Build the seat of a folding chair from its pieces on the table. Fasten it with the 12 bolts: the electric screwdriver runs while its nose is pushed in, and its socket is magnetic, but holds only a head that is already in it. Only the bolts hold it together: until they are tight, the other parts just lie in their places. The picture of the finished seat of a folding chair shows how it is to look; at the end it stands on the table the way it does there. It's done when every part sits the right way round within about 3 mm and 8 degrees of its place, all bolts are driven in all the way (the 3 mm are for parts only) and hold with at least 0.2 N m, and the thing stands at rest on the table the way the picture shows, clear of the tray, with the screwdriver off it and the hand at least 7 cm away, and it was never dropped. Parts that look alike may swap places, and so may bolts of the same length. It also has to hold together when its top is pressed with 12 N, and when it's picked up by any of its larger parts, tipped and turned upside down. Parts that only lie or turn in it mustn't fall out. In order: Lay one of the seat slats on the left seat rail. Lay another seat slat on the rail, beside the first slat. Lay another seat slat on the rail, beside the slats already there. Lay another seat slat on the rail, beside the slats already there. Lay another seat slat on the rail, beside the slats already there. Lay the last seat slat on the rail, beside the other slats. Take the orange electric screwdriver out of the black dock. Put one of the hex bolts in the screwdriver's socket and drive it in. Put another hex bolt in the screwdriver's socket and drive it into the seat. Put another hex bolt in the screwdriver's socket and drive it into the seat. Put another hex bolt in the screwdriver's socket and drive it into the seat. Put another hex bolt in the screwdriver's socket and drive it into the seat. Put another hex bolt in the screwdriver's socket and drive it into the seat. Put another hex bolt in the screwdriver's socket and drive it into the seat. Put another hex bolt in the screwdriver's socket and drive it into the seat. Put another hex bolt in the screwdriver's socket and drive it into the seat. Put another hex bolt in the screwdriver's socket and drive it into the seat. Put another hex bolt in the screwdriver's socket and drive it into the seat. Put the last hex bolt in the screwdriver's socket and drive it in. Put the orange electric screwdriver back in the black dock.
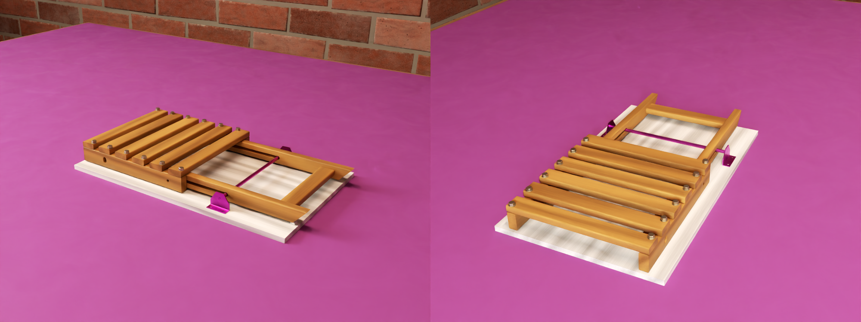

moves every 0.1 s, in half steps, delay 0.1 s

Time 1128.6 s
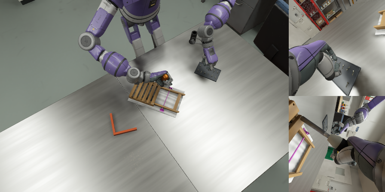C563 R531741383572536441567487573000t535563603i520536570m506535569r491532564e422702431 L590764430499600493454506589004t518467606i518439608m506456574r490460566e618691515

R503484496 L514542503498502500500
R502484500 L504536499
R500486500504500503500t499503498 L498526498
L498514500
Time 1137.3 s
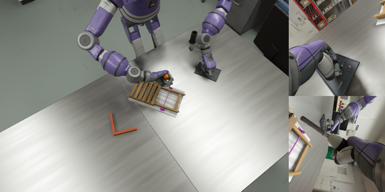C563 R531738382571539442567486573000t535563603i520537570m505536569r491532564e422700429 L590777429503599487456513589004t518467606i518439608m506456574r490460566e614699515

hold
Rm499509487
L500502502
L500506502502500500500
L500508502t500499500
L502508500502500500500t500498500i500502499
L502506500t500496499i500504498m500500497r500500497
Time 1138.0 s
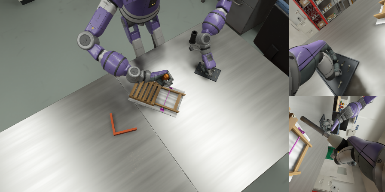C563 R531738383571539442567486573000t535563603i520537570m505536569r491532564e422700429 L590777429502599488456512589002t518465605i518439607m506456574r490460566e614699515

Lt501495499i501506498
Lm500500497r500500497
L500504500t500497500m500500497r500500497
Rm500509487 Lt500499500i500501500m500500497
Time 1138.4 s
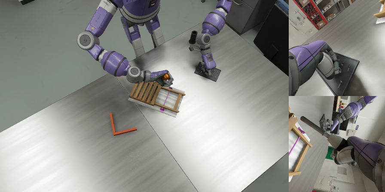C563 R531738382571539442567486573000t535563603i520537570m505536569r491532564e422700429 L590777429502599488456512589000t518461604i519445605m506456570r490460562e614699514

L500504500t500498500i500502500m500500497r500500497
Lt500498500m500500497r500499497
Lt500497500i500503499m500500497
Rr498512489 L502506500m500500497r500499498
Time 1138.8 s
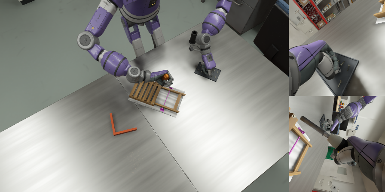C563 R531738382571539442567486573000t535563603i520537570m505536569r491532564e422700429 L590777429502599488456512589000t518459604i519446606m506456565r490459558e614700514

Lr500499498
Li500503499m500499498
Lt500499501i500502500r500499499
Rr499512490 Lt500498500i500503499
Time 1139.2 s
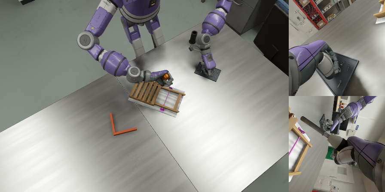C563 R531738382571539442567486573000t535563603i520536570m505536569r491532564e422700429 L590777429502599488456512589000t518459604i519446606m506455563r490458556e614700515

L502504500t501497500
Li501504498
Rm501509488 L502506500
hold
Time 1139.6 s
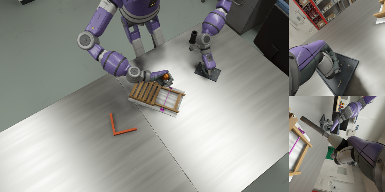C563 R531738383571539442567486573000t535563603i520536570m506536569r491532564e422700429 L590777429502599488456512589000t518459604i519446606m506455563r490457556e614700515

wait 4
Rm500509487
hold
Le413634591
L500502500
L514496511
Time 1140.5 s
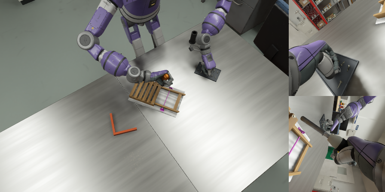C563 R531738382571539442567486573000t535563603i520536570m506536569r491532564e422700429 L587777427501599487457512590000t518459605i519446607m506455563r490457556e607711521

Rm499509488 L524486515t500499500i500502499
L507476503m500500502r500500502
L498476498t500498499i500503499
L500484500t500497499
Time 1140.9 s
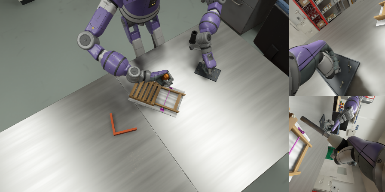C563 R531738382571539442567486573000t535563603i520536570m505536569r491532564e422699429 L590773429502599488456512589000t518459605i519446607m506455564r490457557e605715526

L500492500i501504498
Lt500495498i501505498r500500499
Li501505497m500500499
hold
